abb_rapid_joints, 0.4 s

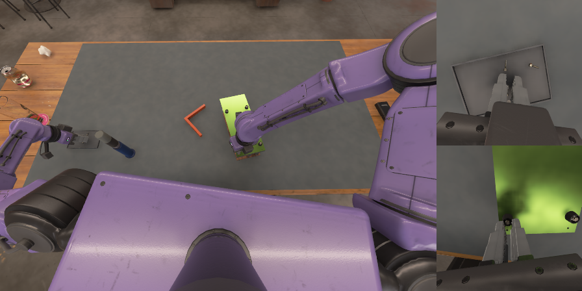R joints 118 6 39 120 -72 -43 -102, 343 -51 95, 0 0 -100, 51 -86 0, 11. L joints 140 114 25 66 -66 -65 -38, 320 698 21, 30 -7 -95, -24 -97 0, 12. Torso joints 798. Base. Camera 106 8 727, 36 5 -93, 14 -99 0
T_ROB_R: MoveAbsJ [117.7,6.1,39.3,119.7,-72.0,-43.1,-102.2], vmax, fine, tool0;
T_ROB_R: g_MoveTo 11.5;
T_ROB_L: MoveAbsJ [139.5,113.6,24.7,66.4,-66.3,-65.4,-38.2], vmax, fine, tool0;
T_ROB_L: g_MoveTo 11.6;
Set_torso [797.8];
Set_base [0.0,0.0,0.0];

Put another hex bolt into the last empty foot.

T_ROB_R: MoveAbsJ [117.7,6.1,39.3,119.6,-71.9,-43.2,-102.3], vmax, fine, tool0;
T_ROB_L: MoveAbsJ [140.5,113.6,23.5,65.8,-66.3,-64.9,-38.6], vmax, fine, tool0;
Set_base [-0.1,0.0,0.0];
